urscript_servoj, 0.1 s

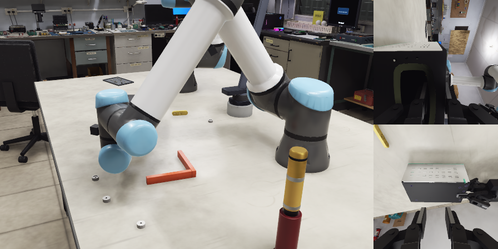R joints 63 9 102 113 123 86, 305 61 242, 50 -24 -83, 40 91 -2, 30. L joints -3 39 103 51 27 -91, 476 96 88, -40 -92 1, 0 1 100, 22. Camera 755 1112 471, -40 -84 -36, -91 42 1
servoj([1.0994, 0.1617, 1.7864, 1.9797, 2.1534, 1.5035]) # right
rq_move(166) # right
servoj([-0.0600, 0.6779, 1.8029, 0.8828, 0.4688, -1.5969]) # left
rq_move(189) # left

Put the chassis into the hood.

servoj([-0.0606, 0.6904, 1.7976, 0.8674, 0.4681, -1.6173]) # left
rq_move(255) # left
